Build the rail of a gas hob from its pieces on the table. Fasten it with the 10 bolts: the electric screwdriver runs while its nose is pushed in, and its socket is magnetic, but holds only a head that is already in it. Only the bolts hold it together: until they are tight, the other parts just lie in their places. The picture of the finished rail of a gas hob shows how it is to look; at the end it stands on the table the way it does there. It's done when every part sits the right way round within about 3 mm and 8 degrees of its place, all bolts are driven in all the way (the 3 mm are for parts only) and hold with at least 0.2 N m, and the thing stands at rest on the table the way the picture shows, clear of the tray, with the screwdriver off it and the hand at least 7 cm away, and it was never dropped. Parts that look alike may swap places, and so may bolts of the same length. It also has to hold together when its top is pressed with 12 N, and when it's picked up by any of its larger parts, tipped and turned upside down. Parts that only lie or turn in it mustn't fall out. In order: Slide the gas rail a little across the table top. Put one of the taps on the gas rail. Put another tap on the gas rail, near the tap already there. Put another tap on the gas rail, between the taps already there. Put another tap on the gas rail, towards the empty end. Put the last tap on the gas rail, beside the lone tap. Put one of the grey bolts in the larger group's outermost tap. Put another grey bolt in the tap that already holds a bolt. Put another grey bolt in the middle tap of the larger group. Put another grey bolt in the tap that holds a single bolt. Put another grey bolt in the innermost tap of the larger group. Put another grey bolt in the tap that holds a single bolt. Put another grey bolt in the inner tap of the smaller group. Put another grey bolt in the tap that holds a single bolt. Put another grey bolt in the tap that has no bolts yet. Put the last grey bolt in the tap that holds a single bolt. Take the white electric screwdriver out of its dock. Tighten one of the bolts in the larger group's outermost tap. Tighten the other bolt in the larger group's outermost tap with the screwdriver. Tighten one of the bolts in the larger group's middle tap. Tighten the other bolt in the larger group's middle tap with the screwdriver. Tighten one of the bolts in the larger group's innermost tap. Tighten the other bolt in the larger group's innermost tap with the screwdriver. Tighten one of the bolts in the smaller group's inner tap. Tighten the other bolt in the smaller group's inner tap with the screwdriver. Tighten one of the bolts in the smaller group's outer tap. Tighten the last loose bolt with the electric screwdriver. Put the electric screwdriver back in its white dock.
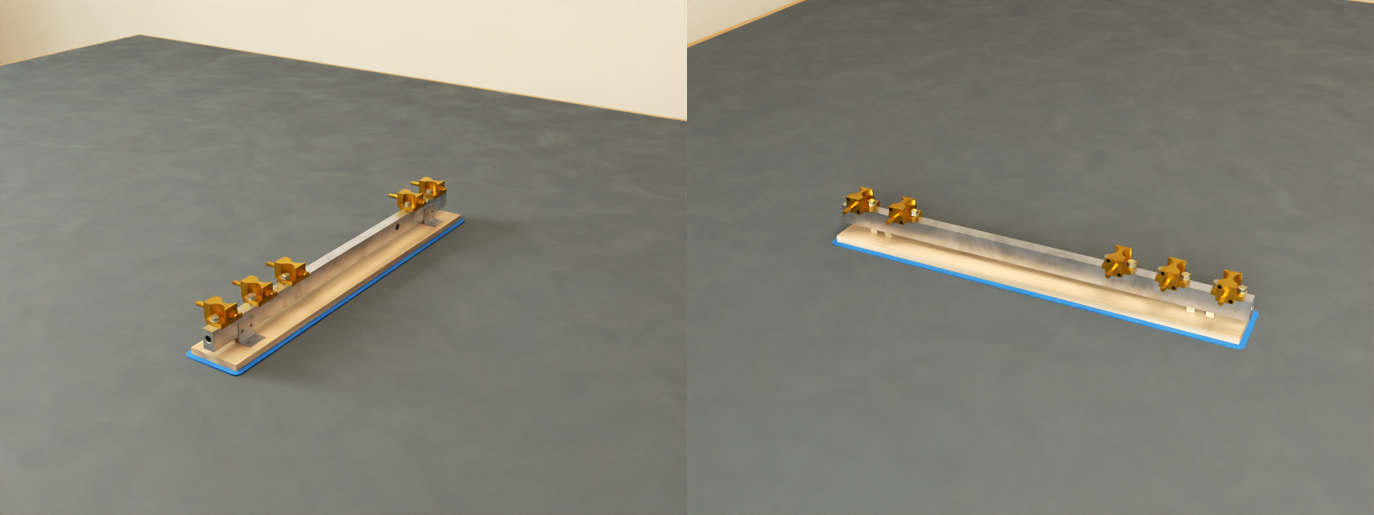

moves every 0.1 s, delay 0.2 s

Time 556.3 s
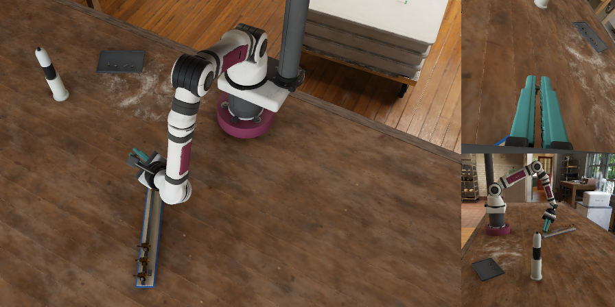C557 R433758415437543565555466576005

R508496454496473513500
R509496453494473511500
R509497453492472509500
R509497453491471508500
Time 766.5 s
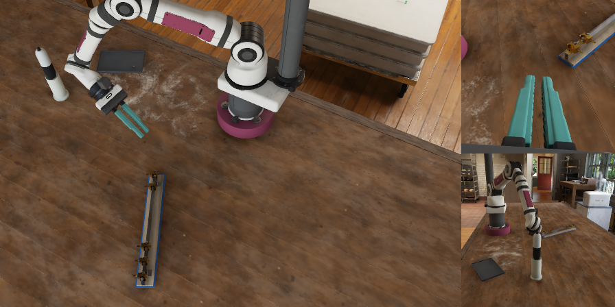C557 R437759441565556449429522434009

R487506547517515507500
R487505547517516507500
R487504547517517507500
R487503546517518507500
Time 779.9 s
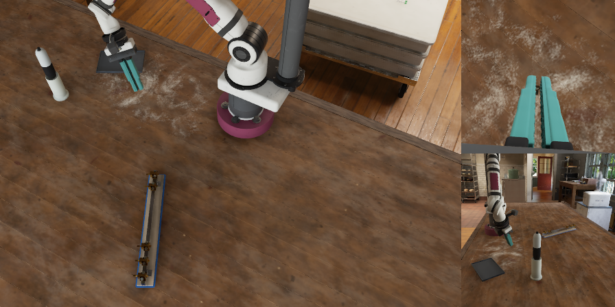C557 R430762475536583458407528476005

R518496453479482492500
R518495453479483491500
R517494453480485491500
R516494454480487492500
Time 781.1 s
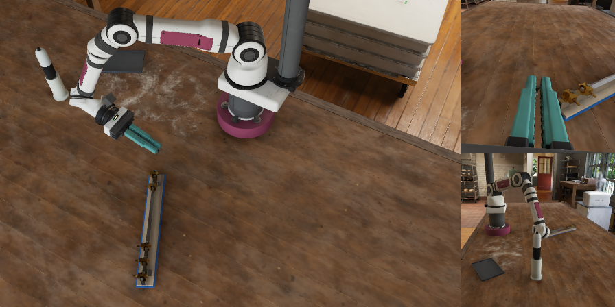C557 R450757419584521450449502414005

R500503498
hold
hold
hold
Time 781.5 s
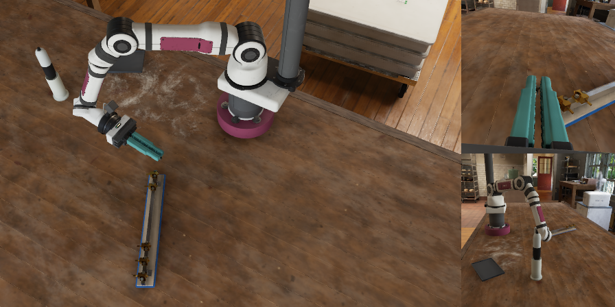C557 R451758417584518449448500414005

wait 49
R499500498
R497500495
R494501489
R492501485500500499500
R493503486
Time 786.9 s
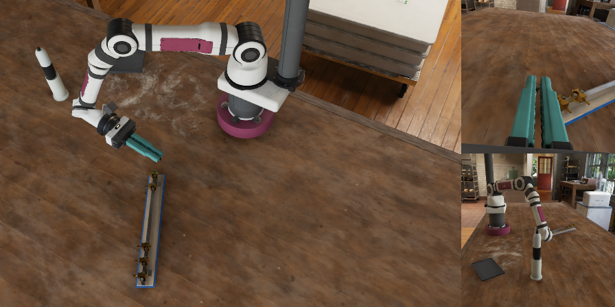C557 R450758415584518449449500414005

R494505489
R496506494
R498506499
R499504501
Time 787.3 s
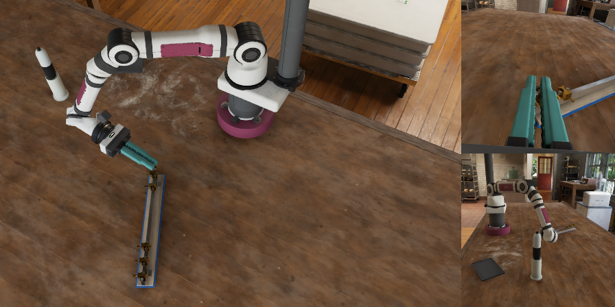C557 R447760410585517450449500414005

R500503501
hold
R500501500
hold
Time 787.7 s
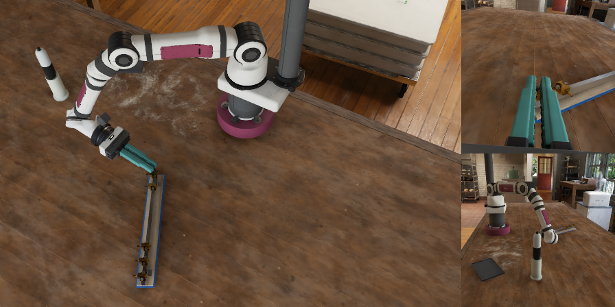C557 R446762410585517449449500414005

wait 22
R501500500
R501501500
R501501500
hold
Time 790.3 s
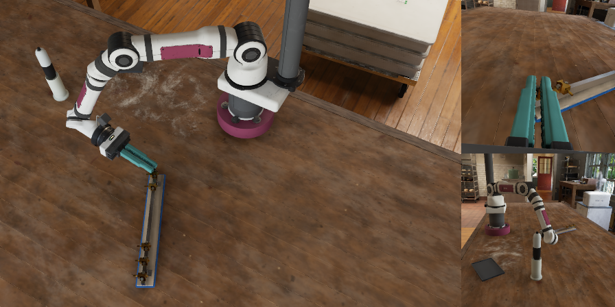C557 R447762410584517449449500414005

hold
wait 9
R499500500
hold
hold
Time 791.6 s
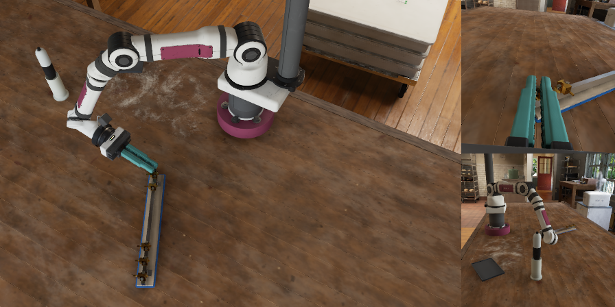C557 R447762410585517449449500414005

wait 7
R501501499
hold
hold
hold
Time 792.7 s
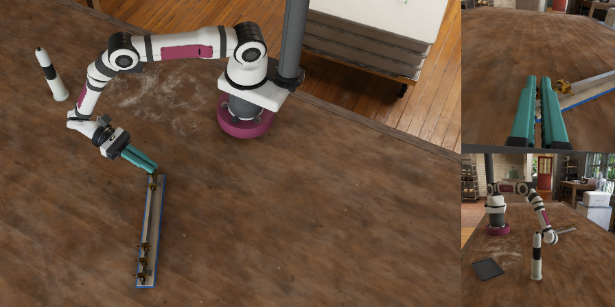C557 R447762410585517449449500414005

hold
hold
hold
hold
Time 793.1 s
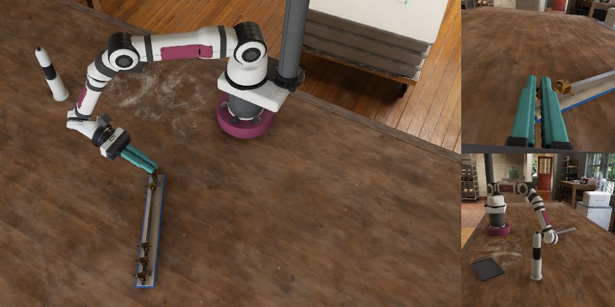C557 R447762410585517449449500414005

hold
hold
R500501500
hold
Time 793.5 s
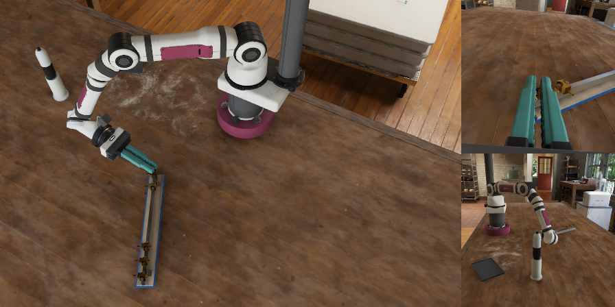C557 R447762410585517449449500414005

hold
R501501500
R501502500
hold
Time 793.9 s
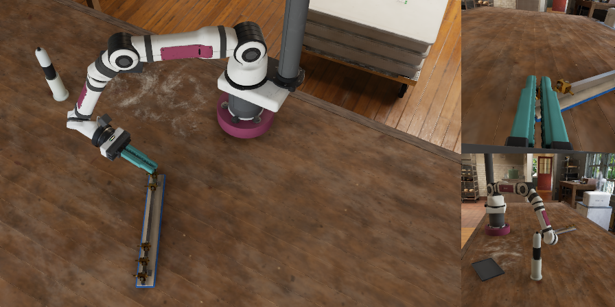C557 R447762410585517449449500414006

hold
hold
hold
hold
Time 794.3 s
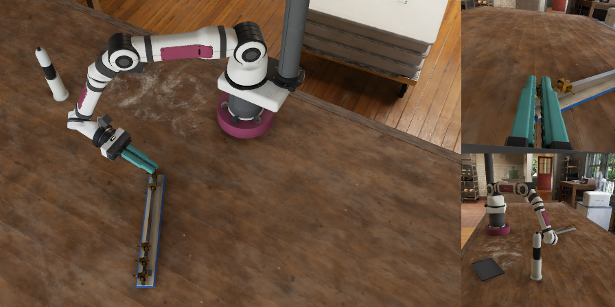C557 R447763410585517449449500414006

hold
hold
hold
hold
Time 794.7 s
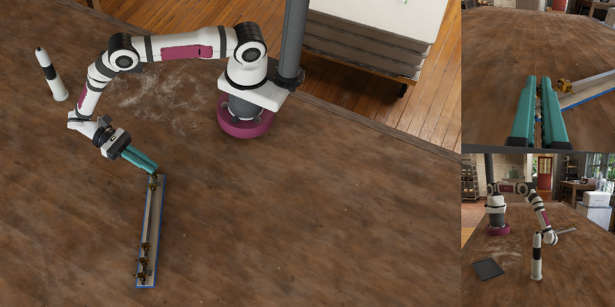C557 R447763410585517449449500414006

hold
R499500500
hold
R499500500
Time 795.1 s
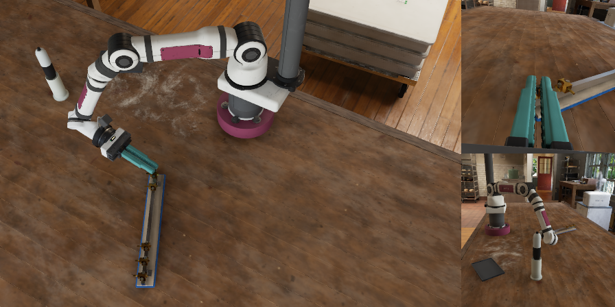C557 R447763410585517449449500414006

hold
hold
hold
hold
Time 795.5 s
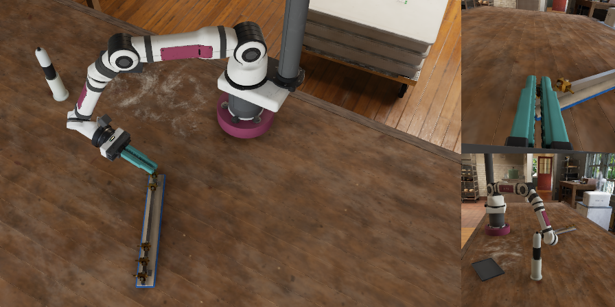C557 R447763410585517449449500414006

hold
hold
hold
hold
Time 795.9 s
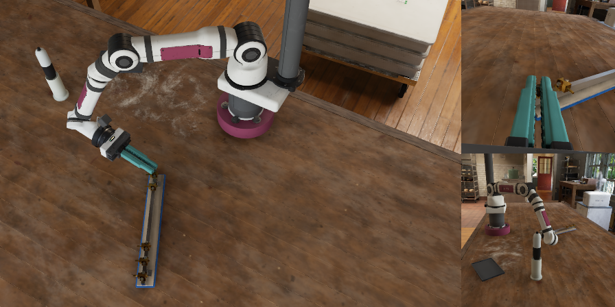C557 R447763410585517449449500414006

R500500500500500500515
R500500500500500500504
hold
hold
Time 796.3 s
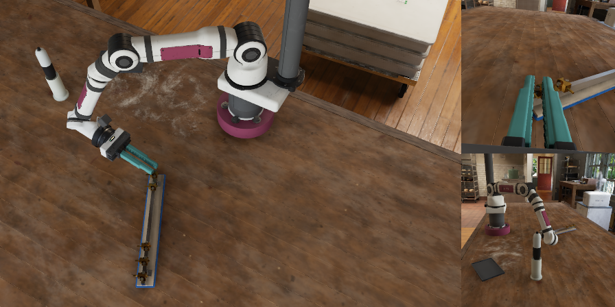C557 R447763410585517449449500414021

hold
hold
hold
hold
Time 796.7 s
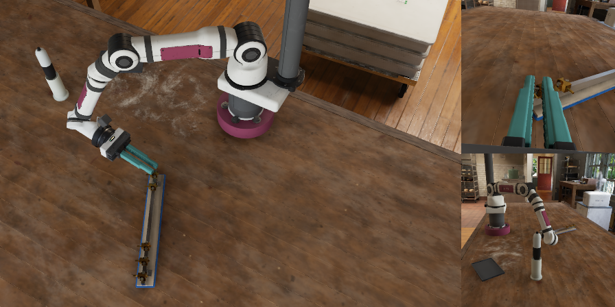C557 R447763410585517449449500414009

hold
hold
hold
hold
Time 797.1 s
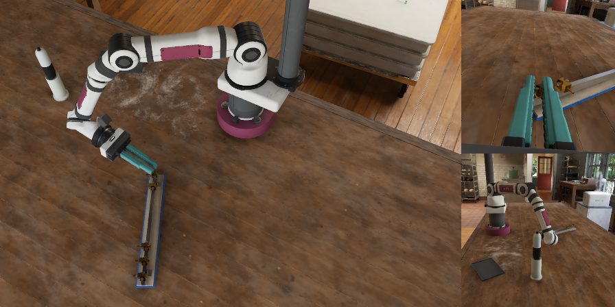C557 R447763410585517449449500414009

hold
hold
hold
hold
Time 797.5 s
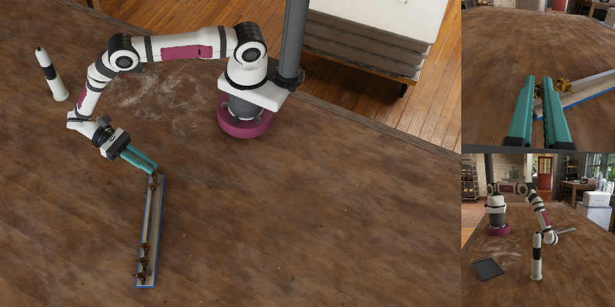C557 R447763410585517449449500414009

hold
hold
hold
hold
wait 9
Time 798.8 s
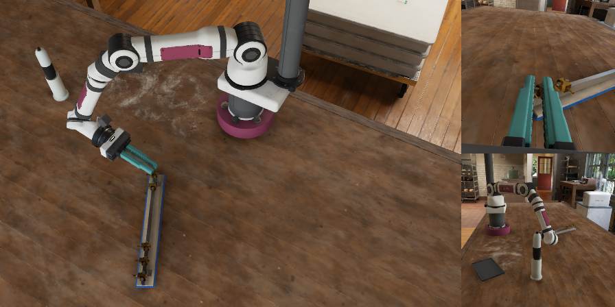C557 R447763410585517449449500414009

hold
hold
hold
hold
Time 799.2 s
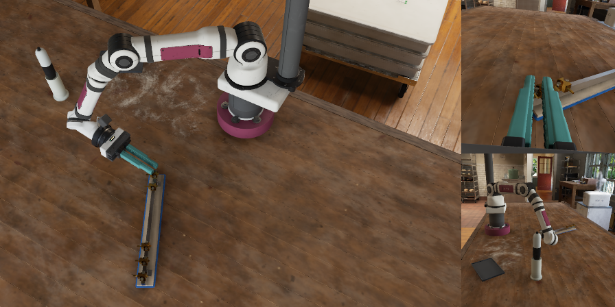C557 R447763410585517449449500414009

hold
hold
hold
hold
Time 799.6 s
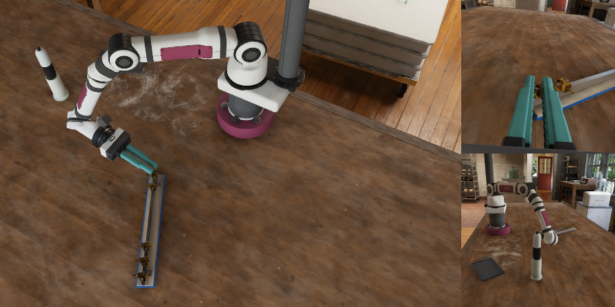C557 R447763410585517449449500414009

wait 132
R500497500
R498494502
R495489506500502501500
R491485511500506502540
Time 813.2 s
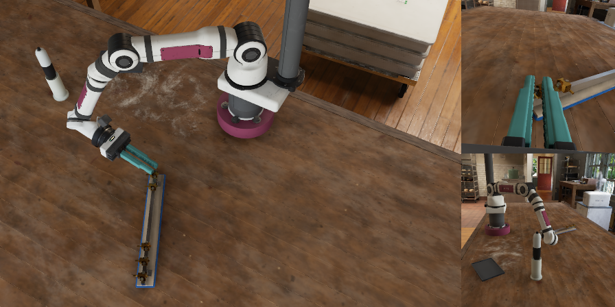C557 R446762410585517449449500414009

R483485519501511503540
R476487525501514504540
R471488531501518505529
R468489534502521505500
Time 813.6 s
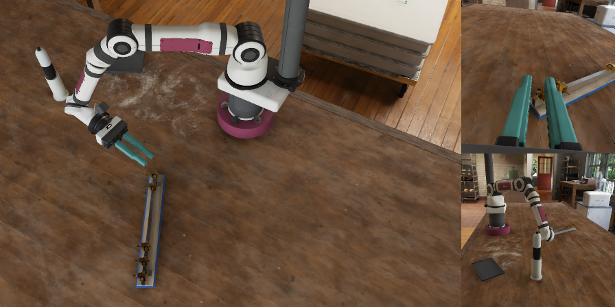C557 R441756416577521440438499421030

R467490535503523505500
R467492535504523505500
R468493534504523504500
R468493533504525503500
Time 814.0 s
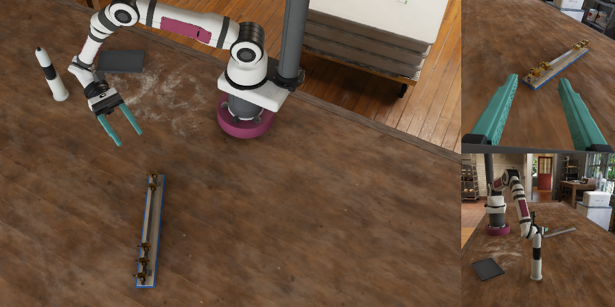C557 R427751431551529419416495446052

R467494534504526502500
R466494537504526501500
R466494537504527501500
R466493536504527500500
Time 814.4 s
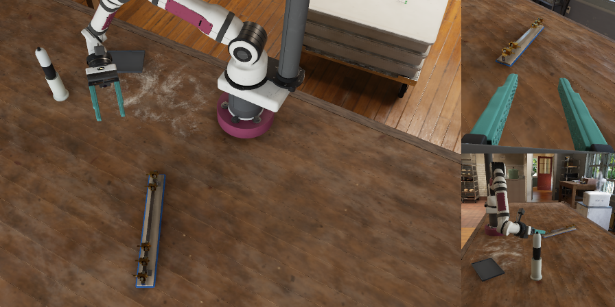C557 R413748446516535408402494480052

R465492535504528499500
R464493534503529499500
R465494534503530498500
R467493535503530497500
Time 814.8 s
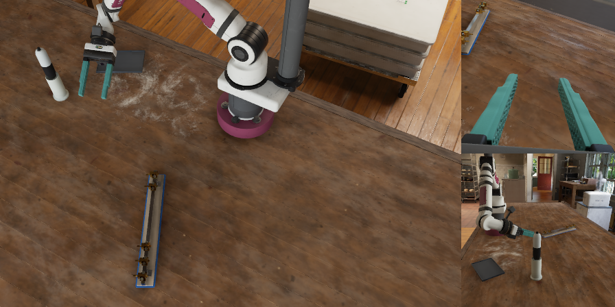C557 R397745462478540411402494521052

R467491535502530497500
R468490535501530497500
R471491531500528497500
R476493526500524497500
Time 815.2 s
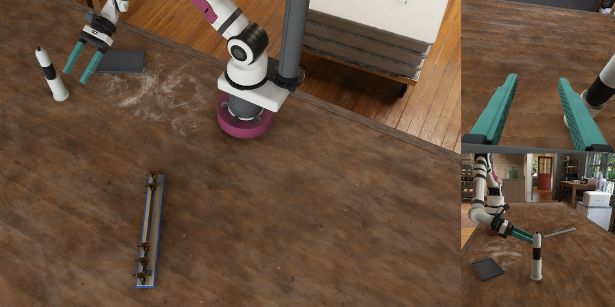C557 R383742477444545430421497561052

R482496518500517498500
R489498509500510499500
R495499503
hold
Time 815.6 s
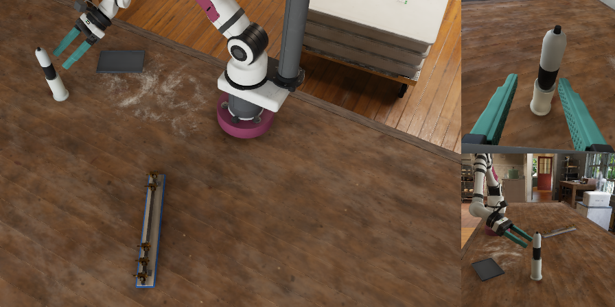C557 R374739488428547449443501582052

R499500500500501500500
hold
hold
hold
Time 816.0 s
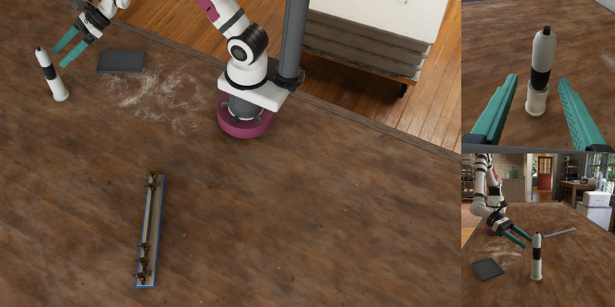C557 R373739488427547451445501584052

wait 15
R498501499
R496502497
R492505495
R488508494
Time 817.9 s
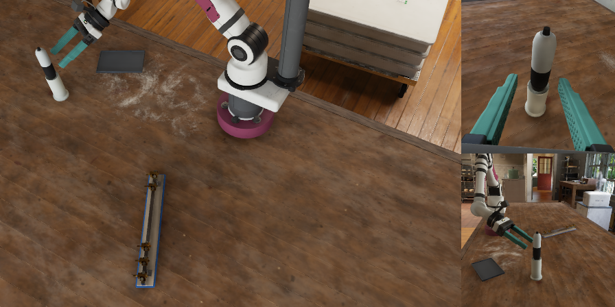C557 R372739487427547451445501583052

R485510492
R482512490500500500500
R482512490
R485510493
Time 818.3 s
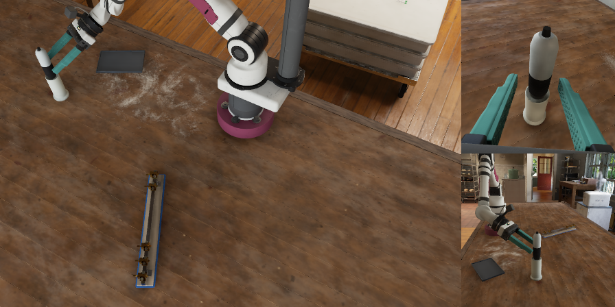C557 R365744484427547451445501583052

R489506495
R494504497
R497502498
hold
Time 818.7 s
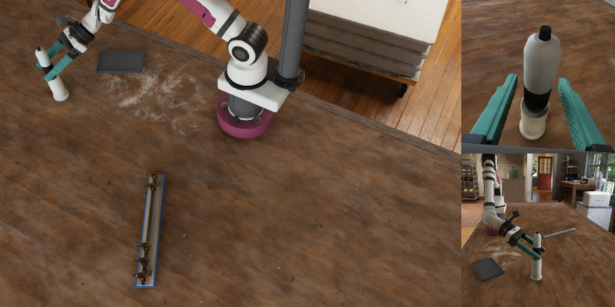C557 R360747481427547451445501583052

R500500500
R500500500500500500460
R500500500500500500460
R500500500500500500460
R500500500500500500460
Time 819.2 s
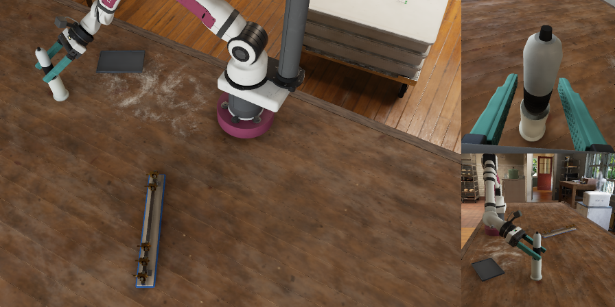C557 R360747481427547451445501583051

R500500501500500500469
hold
hold
hold
hold
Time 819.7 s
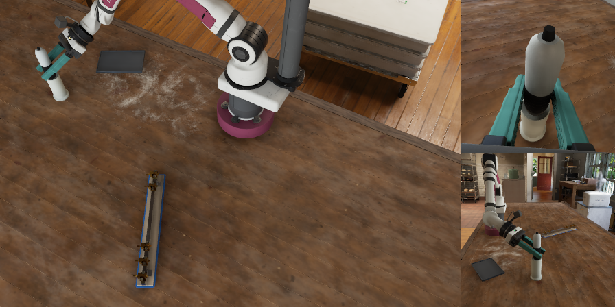C557 R360747481427547451445501583030

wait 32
R500497500
R500493500
R500486501
R500479501
R500473501
R499469501
